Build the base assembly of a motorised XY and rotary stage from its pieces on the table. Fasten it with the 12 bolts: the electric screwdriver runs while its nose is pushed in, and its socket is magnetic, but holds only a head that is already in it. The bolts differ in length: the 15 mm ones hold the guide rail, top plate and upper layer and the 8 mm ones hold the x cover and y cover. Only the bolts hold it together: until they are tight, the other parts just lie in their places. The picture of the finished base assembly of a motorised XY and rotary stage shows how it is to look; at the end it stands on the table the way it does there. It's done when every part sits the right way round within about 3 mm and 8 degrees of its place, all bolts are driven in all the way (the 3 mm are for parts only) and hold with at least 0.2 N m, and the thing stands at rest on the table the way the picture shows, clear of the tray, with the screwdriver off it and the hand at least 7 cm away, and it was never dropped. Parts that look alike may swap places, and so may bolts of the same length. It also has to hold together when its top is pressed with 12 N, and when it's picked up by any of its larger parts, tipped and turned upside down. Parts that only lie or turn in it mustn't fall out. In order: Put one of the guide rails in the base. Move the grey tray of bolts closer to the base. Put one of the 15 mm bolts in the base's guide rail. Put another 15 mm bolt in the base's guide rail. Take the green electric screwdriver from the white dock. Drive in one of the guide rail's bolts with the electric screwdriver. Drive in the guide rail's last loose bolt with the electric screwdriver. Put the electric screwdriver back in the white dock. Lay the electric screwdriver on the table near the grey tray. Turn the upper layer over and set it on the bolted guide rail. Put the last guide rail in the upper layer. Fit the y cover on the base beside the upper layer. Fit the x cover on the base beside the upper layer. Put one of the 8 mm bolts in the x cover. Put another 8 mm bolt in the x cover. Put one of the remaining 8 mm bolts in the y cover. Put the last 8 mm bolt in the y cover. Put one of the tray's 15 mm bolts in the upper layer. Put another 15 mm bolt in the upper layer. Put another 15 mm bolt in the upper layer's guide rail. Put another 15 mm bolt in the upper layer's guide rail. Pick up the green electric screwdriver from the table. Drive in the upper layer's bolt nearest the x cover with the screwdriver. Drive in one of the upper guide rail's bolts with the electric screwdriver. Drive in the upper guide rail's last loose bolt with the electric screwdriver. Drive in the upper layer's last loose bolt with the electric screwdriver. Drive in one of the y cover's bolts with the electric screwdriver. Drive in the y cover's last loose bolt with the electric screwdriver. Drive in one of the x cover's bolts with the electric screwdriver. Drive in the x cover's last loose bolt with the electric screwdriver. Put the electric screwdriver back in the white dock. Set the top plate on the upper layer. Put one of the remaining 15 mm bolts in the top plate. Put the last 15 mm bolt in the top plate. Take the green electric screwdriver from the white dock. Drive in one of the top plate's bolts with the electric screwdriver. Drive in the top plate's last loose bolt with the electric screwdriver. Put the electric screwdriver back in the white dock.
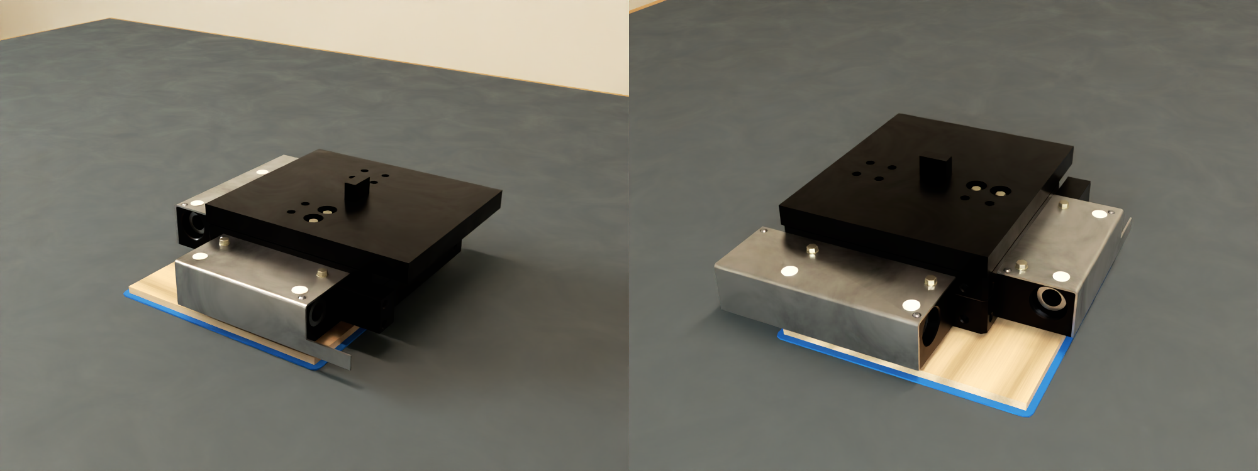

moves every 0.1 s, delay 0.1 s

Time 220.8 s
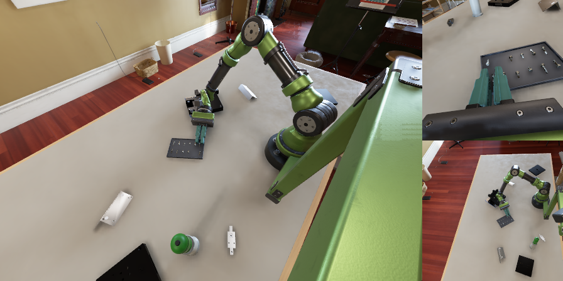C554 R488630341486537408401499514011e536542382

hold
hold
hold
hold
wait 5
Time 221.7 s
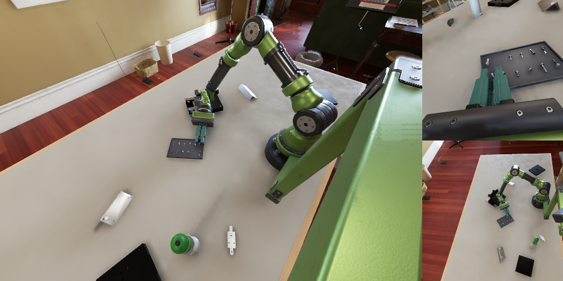C554 R489630341486537408401499514011e536542382

R502508500503499500500
hold
R502509500
R502510500504499500500
hold
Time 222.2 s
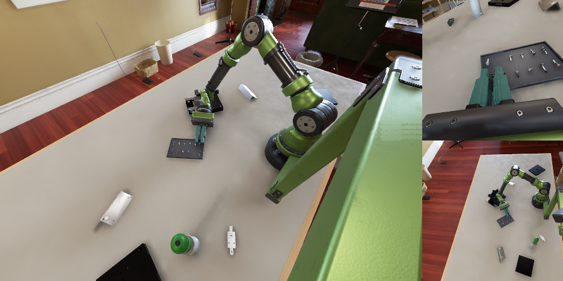C554 R488630341487537408401499514011e535542382

R503510500
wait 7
R503510500503499500489
hold
hold
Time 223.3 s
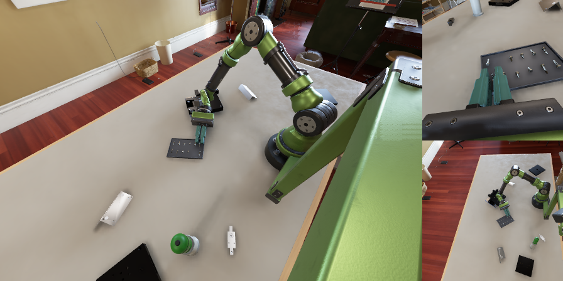C554 R488630340487537408401499513011e535542382

R502510501
R502510501504500499500
hold
hold
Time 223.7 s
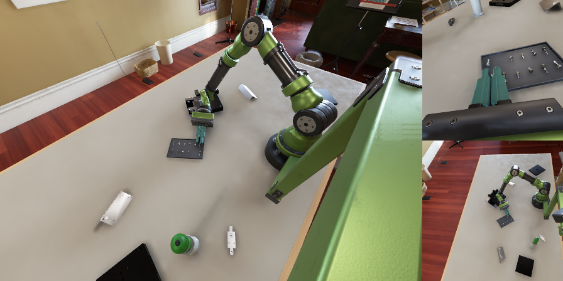C554 R489630340487538408401499513006e535542382

hold
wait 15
R502508501
R503506502
R503500506506500500500
